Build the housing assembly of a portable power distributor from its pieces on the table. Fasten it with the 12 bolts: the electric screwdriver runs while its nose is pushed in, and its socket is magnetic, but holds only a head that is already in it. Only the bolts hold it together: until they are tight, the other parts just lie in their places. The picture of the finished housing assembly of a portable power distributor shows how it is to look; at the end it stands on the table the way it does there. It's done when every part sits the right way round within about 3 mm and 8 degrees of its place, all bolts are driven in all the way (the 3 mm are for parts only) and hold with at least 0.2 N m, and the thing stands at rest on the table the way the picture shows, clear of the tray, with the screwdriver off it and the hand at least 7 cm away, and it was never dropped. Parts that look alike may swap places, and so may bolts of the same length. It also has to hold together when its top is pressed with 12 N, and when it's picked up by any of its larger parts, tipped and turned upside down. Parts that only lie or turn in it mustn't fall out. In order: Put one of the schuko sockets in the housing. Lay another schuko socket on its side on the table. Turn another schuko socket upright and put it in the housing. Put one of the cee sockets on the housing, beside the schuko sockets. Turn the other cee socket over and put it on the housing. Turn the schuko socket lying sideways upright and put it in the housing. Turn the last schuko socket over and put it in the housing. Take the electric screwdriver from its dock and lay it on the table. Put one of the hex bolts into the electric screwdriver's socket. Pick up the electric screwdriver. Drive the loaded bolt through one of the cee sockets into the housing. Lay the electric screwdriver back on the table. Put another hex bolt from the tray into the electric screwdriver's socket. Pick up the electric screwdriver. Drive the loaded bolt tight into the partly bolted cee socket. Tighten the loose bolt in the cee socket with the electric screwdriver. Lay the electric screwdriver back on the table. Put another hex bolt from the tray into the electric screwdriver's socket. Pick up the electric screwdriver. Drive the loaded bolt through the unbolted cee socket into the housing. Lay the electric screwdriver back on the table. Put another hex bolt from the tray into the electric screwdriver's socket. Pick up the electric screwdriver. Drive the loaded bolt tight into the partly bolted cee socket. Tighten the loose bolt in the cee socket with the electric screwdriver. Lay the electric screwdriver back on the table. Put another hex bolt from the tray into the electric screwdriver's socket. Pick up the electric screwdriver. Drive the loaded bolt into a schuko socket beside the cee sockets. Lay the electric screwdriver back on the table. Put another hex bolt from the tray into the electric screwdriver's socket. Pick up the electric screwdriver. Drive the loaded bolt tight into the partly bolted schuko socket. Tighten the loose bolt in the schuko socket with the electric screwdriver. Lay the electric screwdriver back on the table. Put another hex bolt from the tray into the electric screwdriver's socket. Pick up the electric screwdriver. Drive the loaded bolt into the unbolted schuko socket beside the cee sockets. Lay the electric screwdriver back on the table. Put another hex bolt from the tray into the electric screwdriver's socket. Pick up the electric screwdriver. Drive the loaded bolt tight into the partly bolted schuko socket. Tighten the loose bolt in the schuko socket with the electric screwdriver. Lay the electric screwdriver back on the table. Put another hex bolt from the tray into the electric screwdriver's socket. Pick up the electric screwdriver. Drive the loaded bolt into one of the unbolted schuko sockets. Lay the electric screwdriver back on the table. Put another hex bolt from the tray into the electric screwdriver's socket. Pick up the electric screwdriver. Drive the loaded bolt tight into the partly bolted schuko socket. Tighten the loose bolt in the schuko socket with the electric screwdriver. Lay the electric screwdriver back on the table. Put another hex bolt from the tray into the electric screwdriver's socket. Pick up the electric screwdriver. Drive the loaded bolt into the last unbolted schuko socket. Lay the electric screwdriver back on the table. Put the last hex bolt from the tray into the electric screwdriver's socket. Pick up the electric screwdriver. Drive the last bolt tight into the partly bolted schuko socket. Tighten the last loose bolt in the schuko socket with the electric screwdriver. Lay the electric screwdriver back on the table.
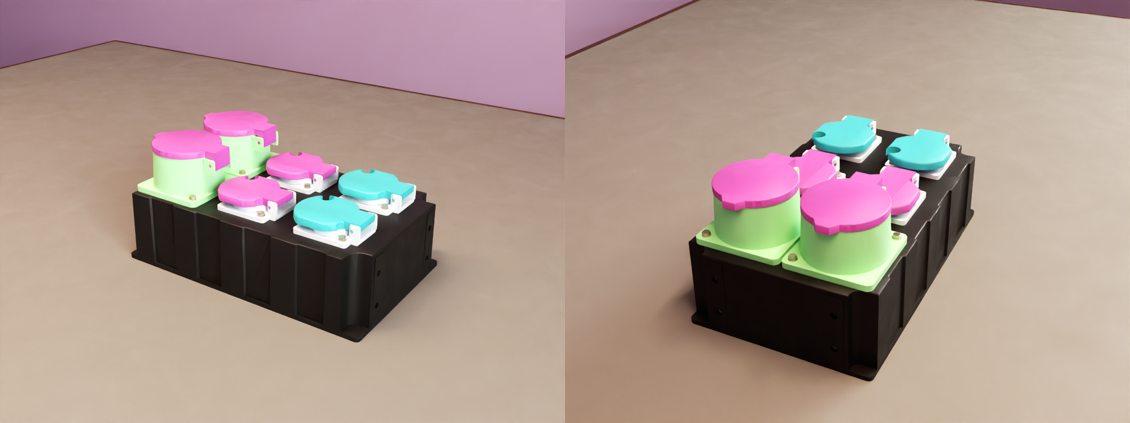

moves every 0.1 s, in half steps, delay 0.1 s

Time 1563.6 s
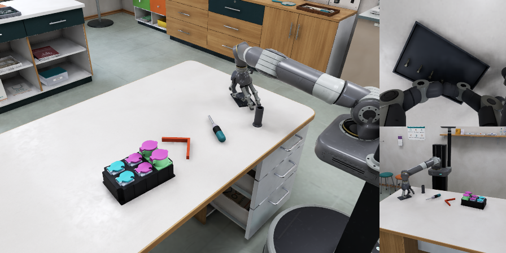C535 R571725641506600500566496425000t500489657i530612667m500507659r470612667e580631547

Ri500502499
Rr500501499
Ri500501499r500503498
Rr500503498
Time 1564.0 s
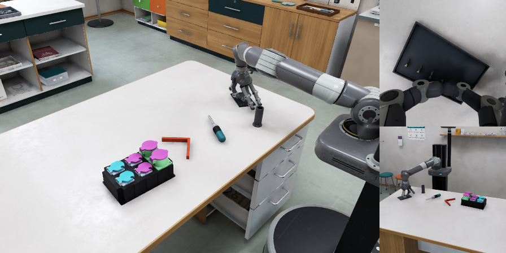C535 R571725641506600500566496425000t500489657i530615665m500507659r470615665e580631547

Rr500500499
Rr500501499
hold
hold
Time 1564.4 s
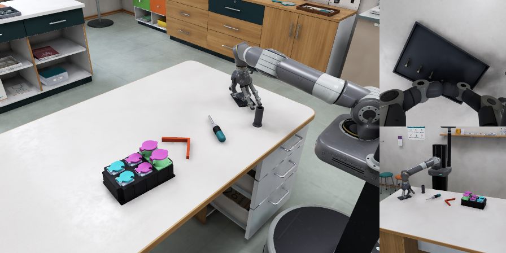C535 R571725641506600500566496425000t500489657i530615664m500507659r470615665e580631547

hold
hold
hold
hold
hold
hold
hold
hold
hold
hold
hold
hold
hold
hold
Rm500497499
hold
hold
Rt500502499
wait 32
Rm500498499
hold
hold
hold
hold
hold
hold
hold
hold
hold
hold
hold
hold
hold
hold
hold
hold
hold
hold
hold
hold
hold
hold
hold
Re511480509
Re520460517
Re526454519
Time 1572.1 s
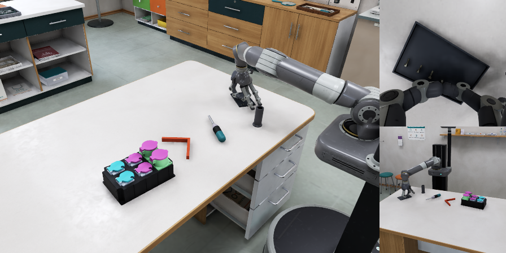C535 R571726641506600500566496425000t500489657i530615664m500506660r470615665e581629547

Re527456520
Re529462522
Rt500503499m500497499e529464522
Re530466523
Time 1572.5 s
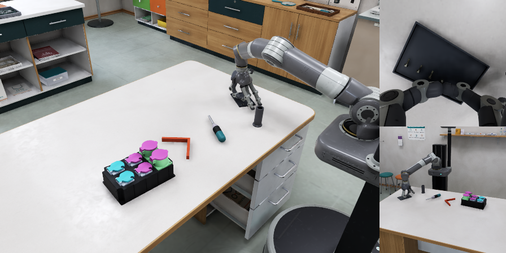C535 R571726641506600500566496425000t500489657i530615664m500506660r470615665e587619552

Re532468524
Rt500503498e532474524
Re532476524
Rm500496498e532478524
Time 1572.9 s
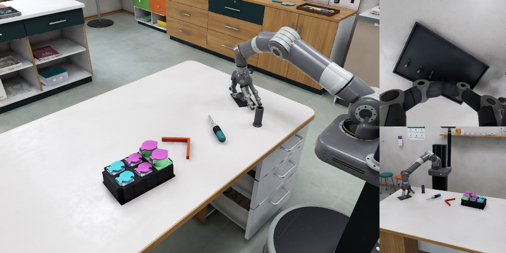C535 R571726641506600500566496425000t500489658i530615664m500506660r470615665e594613557

Re533480525
R500500500e533482525
Re533486525
Re533488525
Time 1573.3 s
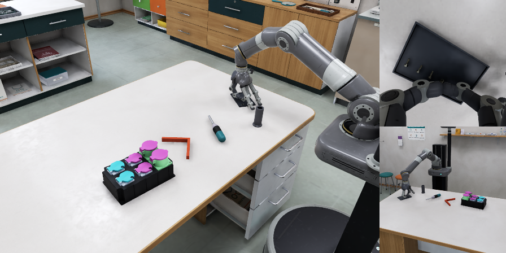C535 R571726641506600500566496425000t500489658i530615664m500506660r470615665e601608562

Re535490527
Re535490527
Re533494525
Re533496525
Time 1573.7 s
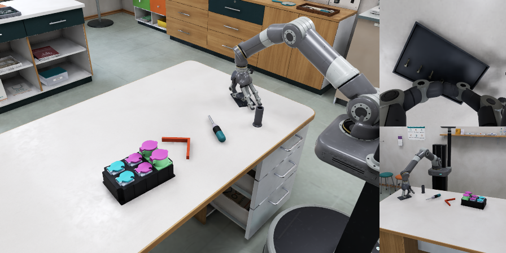C535 R571725641506600500566496425000t500489657i530615664m500506660r470615665e609606568

Re530498523
hold
hold
hold
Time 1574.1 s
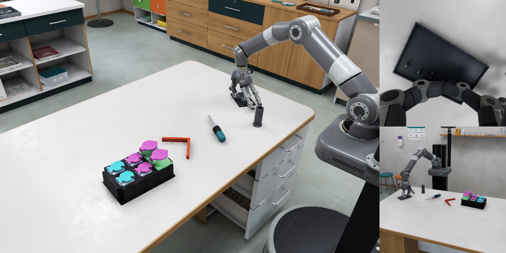C535 R571725641506600500566496425000t500489657i530615664m500506660r470615665e615605572

hold
hold
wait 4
R498496499500496500500i500499501
R495492496500490500500i500498501r500503498
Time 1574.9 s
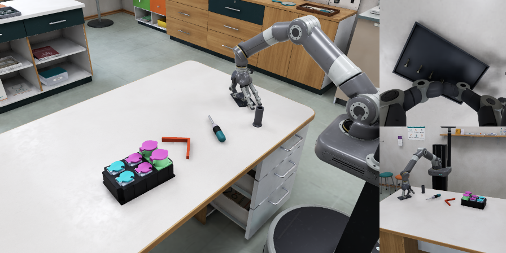C535 R571725641506600500566496425000t500489657i530615664m500506660r470615665e615605572

R491488492500478500500i500497503r500502498
R485488490500466500500i500495503r500500499
R479490485502452501500i500493504r500498502
R475492479500440503500i500495503m500497498r500492505e511488499
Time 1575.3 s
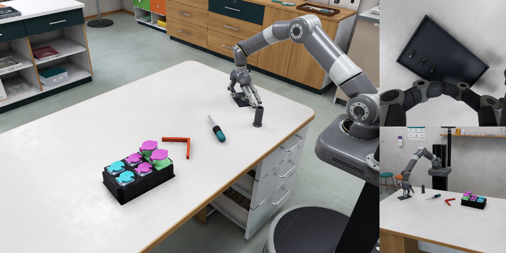C535 R569723640506600501577496436000t500489657i530613667m500506660r470616664e615603571

R474494475499434502500i500495503m500498499
R474498478499432502500i500497502
R471498476499430502500t500502499i500499501r500496502
R472498477499430502500i500502499r500499501
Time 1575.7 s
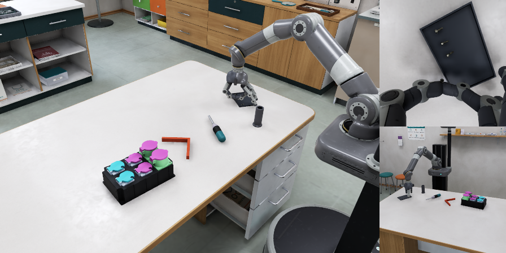C535 R563722635504600503598497481000t500489657i530606671m500506660r470608669e617601570

R472498477500432503500i500503498m500499500r500501500e515496507
R475498477499432502500i500503498r500502499
R475498477497430503500i500503498r500502499
R475498477497430503500r500502498
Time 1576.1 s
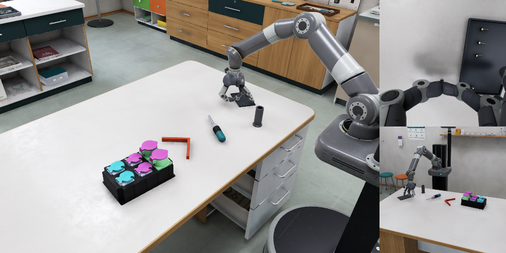C535 R556722629500600503592498540000t500489658i530608669m500506660r470609669e619600572

R477498475499430502500i500502499r500502498
R475496474497430500500i500502499
R474496475497430500500r500502499
R474498478497432500500i500501499e505510512
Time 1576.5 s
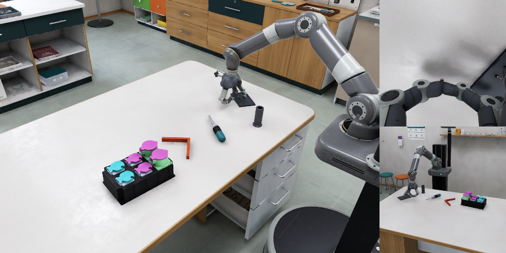C535 R550721624498600501557500582000t500489658i530611667m500506660r470610667e620601573

R472496477497430500500
R472496477497430500500
R472496477497430500500
R474496478500430500500
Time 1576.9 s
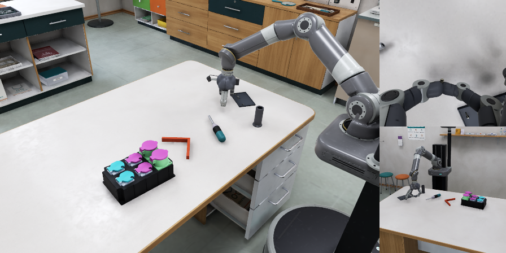C535 R545721619498600499514501599000t500489658i530612667m500506660r470612667e620603574

R474498478500430500500
R472500477498430499500e492522506
R472500477498430499500
R474500475498430499500
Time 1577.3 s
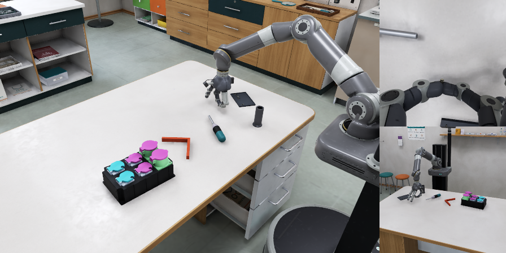C535 R539720614499600498460502592000t500489658i530612667m500506660r470612667e618606575

R472498474498430499500
R472498477500430497500
R472500477500430497500
R472500477500430497500
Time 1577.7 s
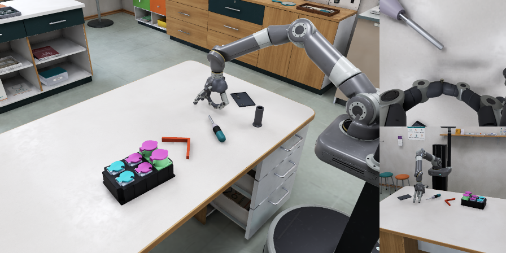C535 R533720609502600497419503558000t500490658i530612667m500506660r470612667e615610575

R471500478501430498500
R473500480501432498500e484516497
R475506479501438498500
R477510484501444498500
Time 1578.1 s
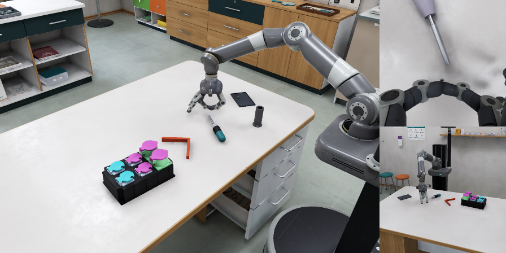C535 R527720604505600499400505508000t500490658i530612667m500506660r470612667e610613573

R483514486500458500500
R489516488500472500500
R495514496500486500500
R498512499500494500500
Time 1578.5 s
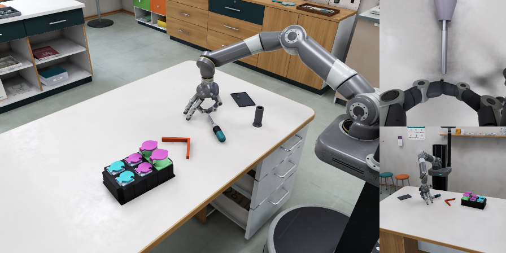C535 R524723601505600501403505475000t500490658i530612667m500506660r470612667e607616573

hold
R500502500
hold
hold
hold
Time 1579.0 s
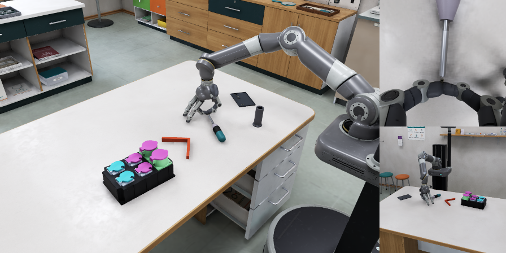C535 R523724600505600501404505472000t500490658i530612667m500506660r470612667e607617573

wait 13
R501500498499500504500
R504500495498502512500
R504498493497502513500
R502498491
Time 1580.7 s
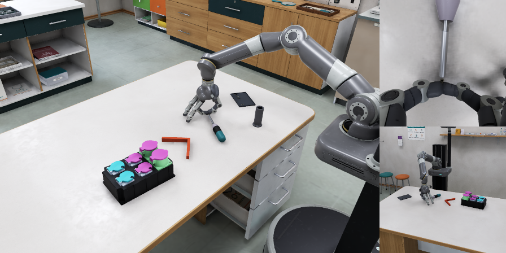C535 R523725600501600500404502473000t500490658i530612667m500506660r470612667e609616574

R502500491r500501500
R502500494
R504500495498500506500
R503500497495500512500r500502498
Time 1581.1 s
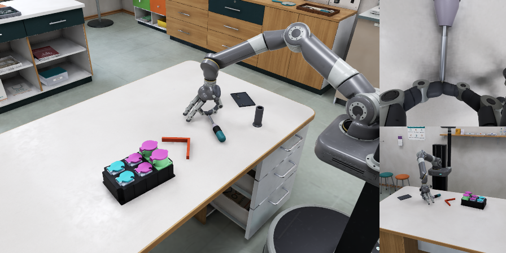C535 R524724598498600499404498473000t500489658i530612667m500506660r470613666e613614576

R503500497494500516500r500504497
R503500497496500517500r500503498
R501498498497500513500r500500499
Rr500501499
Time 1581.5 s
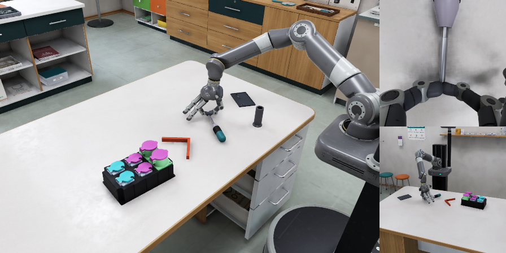C535 R524725598487599496405486473000t500489658i530612667m500506660r470617664e620612579

R499498502r500501499
R499498504r500497502
R501498508r500496502
R499498510r500497502
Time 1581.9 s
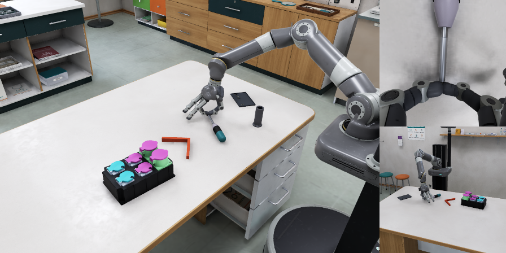C535 R524724598485599496405485473000t500489658i530612667m500507660r470615665e620612580

R498498509r500499501
R498498506
R499500504m500498498
Rt500501499i500501499
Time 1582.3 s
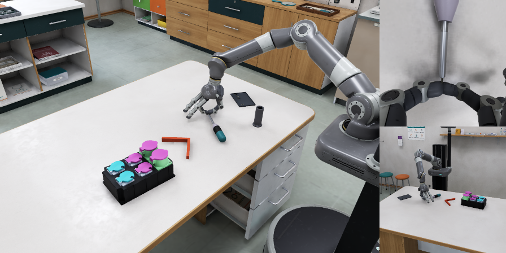C535 R524724600485599496405485474000t500490658i530612667m500506660r470613666e620613580

Rr500501499
hold
hold
Rr500499500
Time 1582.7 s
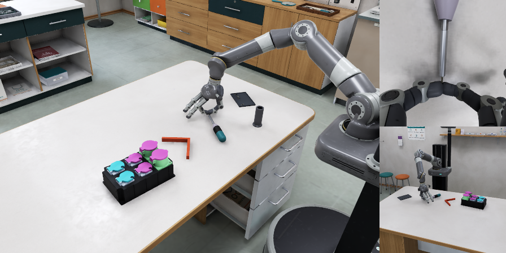C535 R524724600485599496405485474000t500490658i530613666m500506660r470613666e620613580

Ri500500501
hold
hold
Ri500499500
Ri500501499
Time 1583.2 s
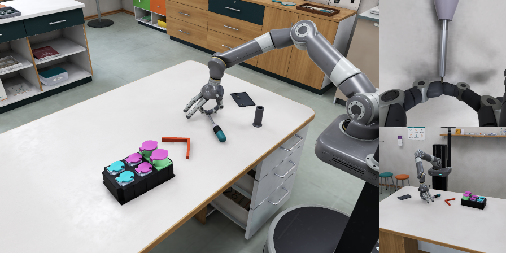C535 R524724600485599496405485474000t500490658i530613667m500506660r470612666e620613580

Ri500500499
Rm500498499r500501500
Rt500498500i500504497m500502500r500505497
Rt500495500i500509494m500506500r500510493
Rt500494500i500510493m500508500r500511492
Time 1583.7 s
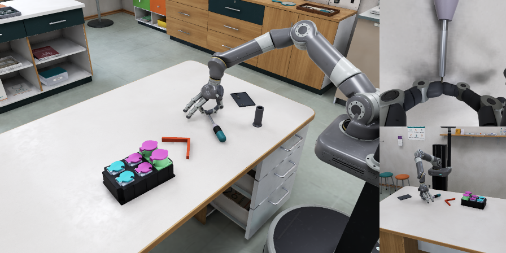C535 R524724600485599496405485474000t500489658i530613665m500507660r470614665e620613580

Rt500494500i500507494
hold
Rt500497500i500502498r500501499
Ri500505496r500502498
